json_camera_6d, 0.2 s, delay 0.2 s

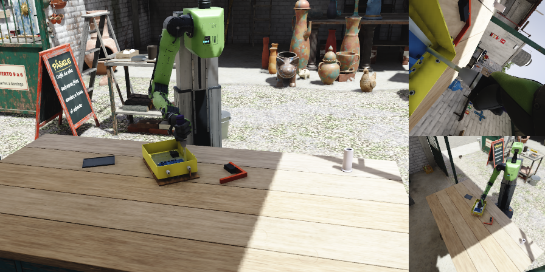R -118 2 1744, -32 43 -84, 94 9 -32, 0, tips 37 65 102, 20 35 73, 6 34 72, -9 30 67. Base. Camera 1590, -3 -93 -37
{"arm": {"position": [-0.118, 0.002, 1.744], "rotation": [0.058, 0.897, 0.437, 0.944, 0.093, -0.317], "gripper": 0.000, "thumb": [0.037, 0.065, 0.102], "index": [0.020, 0.035, 0.073], "middle": [0.006, 0.034, 0.072], "ring": [-0.009, 0.030, 0.067]}, "base": [0.000, 0.000, 0.000]}

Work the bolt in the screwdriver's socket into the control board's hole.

{"arm": {"position": [-0.119, 0.003, 1.748], "rotation": [0.058, 0.904, 0.423, 0.948, 0.083, -0.307], "gripper": 0.000, "thumb": [0.035, 0.074, 0.096], "index": [0.022, 0.045, 0.054], "middle": [0.006, 0.045, 0.055], "ring": [-0.010, 0.043, 0.052]}, "base": [0.000, 0.000, 0.000]}
